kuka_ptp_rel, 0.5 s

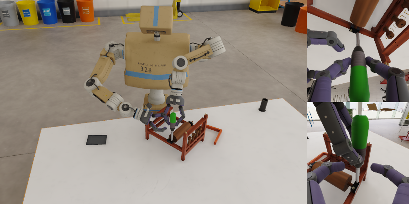R joints 67 19 -73 77 -26 15 148, 502 79 197, 19 95 -24, 98 -19 0, 46, tips 0 -32 130, 0 31 131. L joints 124 9 -116 94 -60 5 75, 505 102 213, 42 -8 -91, 19 98 1, 23, tips 0 21 145, 0 -19 145. Torso joints 448. Base. Camera 1480 51 1006, -83 -4 -56, -5 100 1

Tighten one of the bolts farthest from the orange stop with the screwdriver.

R: GRIP(46.3)
L: PTP_REL {A1 0.00, A2 0.51, A3 0.02, A4 0.74, A5 -0.02, A6 -0.34, A7 0.13}
L: GRIP(8.4)
